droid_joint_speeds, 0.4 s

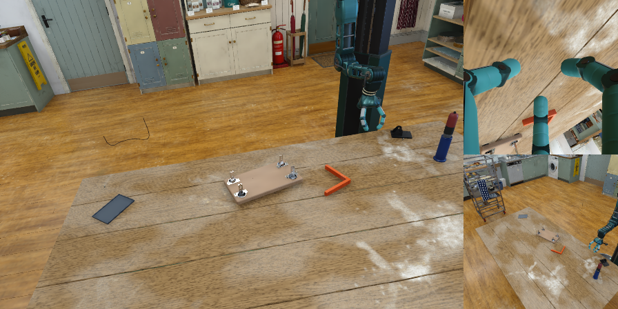R joints -67 -3 105 -4 -112 3, 233 301 73, 29 42 -86, 35 79 51, 52, tips 0 -34 152, 30 17 152, -29 17 152. Torso joints 755. Base. Camera 1447 1013 870, -43 -70 -56, -81 58 -11

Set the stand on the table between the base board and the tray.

[0.10, -0.03, 0.05, 0.99, 0.17, 1.13, 0.65, 0.000, 0.000, 0.000, 0.000, 0.000, 0.000, 0.000, 0.000, 0.000, 0.000, 0.000, 0.000, 0.000]
